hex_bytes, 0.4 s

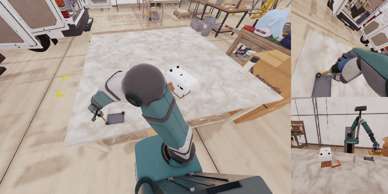R -326 622 314, 9 100 2, -92 8 39, 28, tips 15 25 124, 24 69 125, 6 67 126. Base. Camera 800, 0 80 59, 100 0 0

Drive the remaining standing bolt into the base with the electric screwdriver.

8227F68B87E57E37DCDDD800800800800800800800800800800800800
